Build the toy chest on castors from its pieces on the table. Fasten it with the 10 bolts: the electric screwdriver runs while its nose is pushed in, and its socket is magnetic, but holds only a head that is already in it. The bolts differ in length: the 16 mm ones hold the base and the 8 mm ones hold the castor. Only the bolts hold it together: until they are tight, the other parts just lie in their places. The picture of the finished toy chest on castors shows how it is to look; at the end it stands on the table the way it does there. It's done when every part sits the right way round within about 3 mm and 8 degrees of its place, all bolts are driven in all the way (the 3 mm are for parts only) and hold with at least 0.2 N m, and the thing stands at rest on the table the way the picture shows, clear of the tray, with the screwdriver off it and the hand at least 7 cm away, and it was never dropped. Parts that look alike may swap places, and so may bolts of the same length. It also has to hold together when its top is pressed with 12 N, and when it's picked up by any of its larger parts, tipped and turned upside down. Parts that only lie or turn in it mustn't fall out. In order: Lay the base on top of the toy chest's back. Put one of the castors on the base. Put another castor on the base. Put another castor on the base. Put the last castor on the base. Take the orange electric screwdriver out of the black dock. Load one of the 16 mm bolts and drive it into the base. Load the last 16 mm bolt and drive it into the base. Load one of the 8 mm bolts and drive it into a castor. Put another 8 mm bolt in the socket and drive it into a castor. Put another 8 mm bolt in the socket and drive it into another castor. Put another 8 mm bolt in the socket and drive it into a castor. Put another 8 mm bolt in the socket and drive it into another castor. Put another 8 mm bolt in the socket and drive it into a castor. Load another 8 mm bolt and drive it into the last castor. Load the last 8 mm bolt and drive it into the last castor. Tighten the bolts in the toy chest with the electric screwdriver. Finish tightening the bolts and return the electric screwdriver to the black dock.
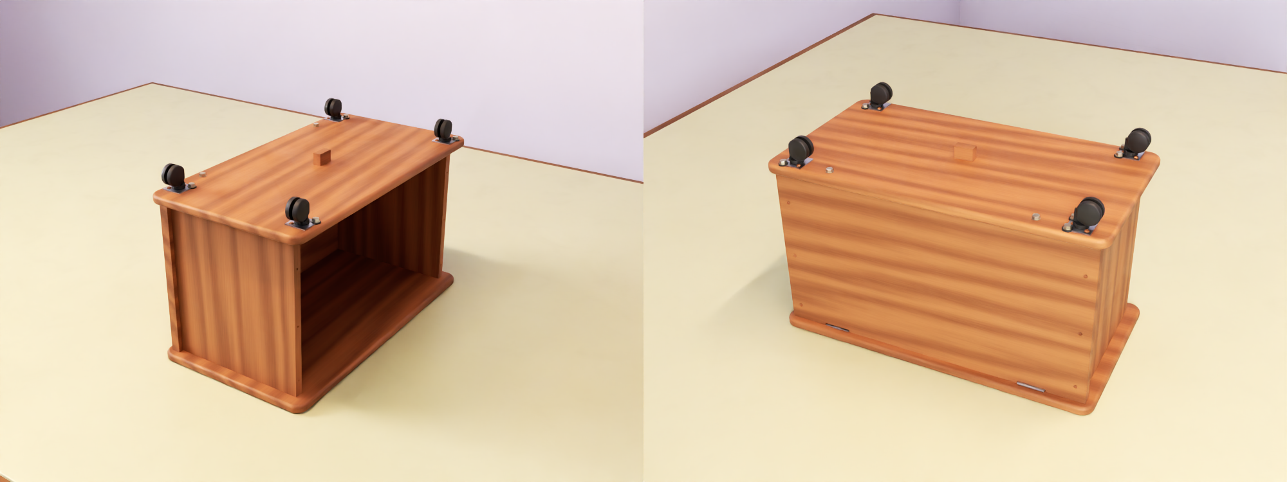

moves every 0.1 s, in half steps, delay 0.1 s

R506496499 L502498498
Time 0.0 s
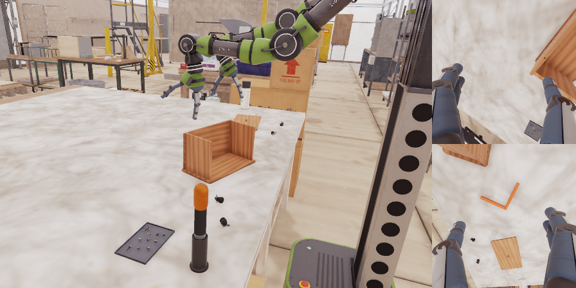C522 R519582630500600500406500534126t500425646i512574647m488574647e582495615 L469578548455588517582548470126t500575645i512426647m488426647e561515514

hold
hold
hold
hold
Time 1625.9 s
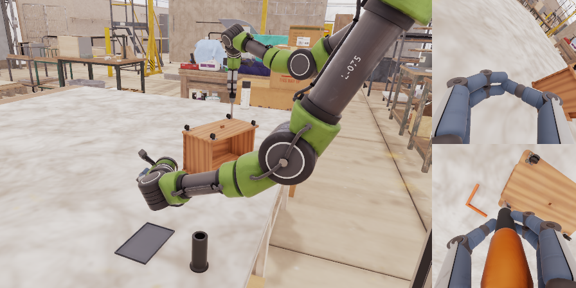C522 R523569591502600500484501401019t500482644i512519646m488518646e579530514 L453614470452542577560451563000t500504629i512497630m488495631e538558384

hold
hold
R502508498
R503464496
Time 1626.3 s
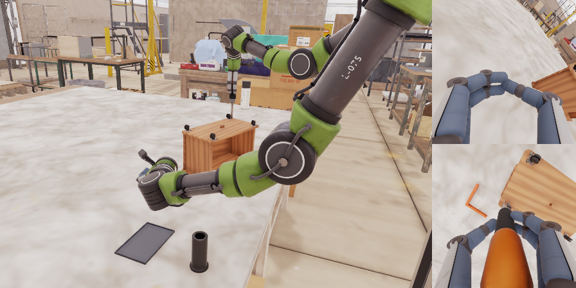C522 R523569592502600500484501401019t500482644i512519646m488518646e579530514 L453614470452542577560451563000t500504629i512497630m488495631e538558384

R503416496
R498400498
R494410497
R497448493
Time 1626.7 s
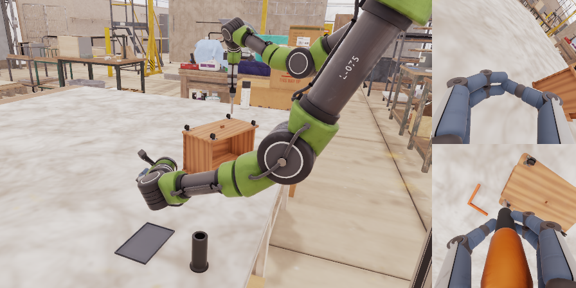C522 R523560592502600500484500401019t500482644i512519646m488518646e578529515 L453614471452542577560451564000t500504629i512497630m488495631e538558384

hold
hold
hold
hold
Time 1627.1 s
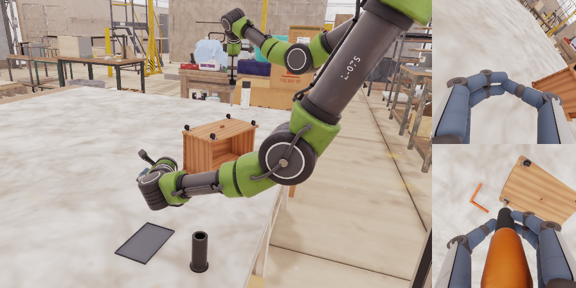C522 R522554591502600500484501401019t500482644i512519646m488518646e577526516 L453614470452542577560451564000t500504629i512497630m488495631e538558384

R500496498
hold
hold
hold
hold
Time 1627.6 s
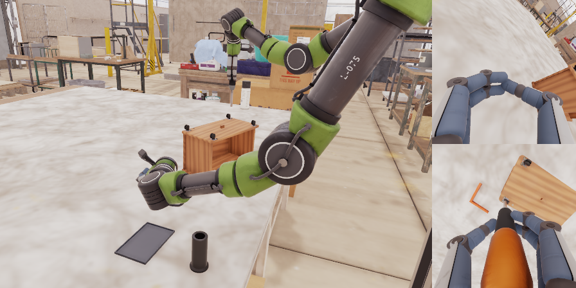C522 R522554591502600500484500401019t500482644i512519646m488518646e577526516 L453614470452542577560451564000t500504629i512497630m488495631e538558384

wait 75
L502496498
R502486498 L502488498e493486503
R502468498e498468502 L502472498e493470503
R502448498e498448502 L502452498e493450503
R503436496e498436502 L503438496e493436503
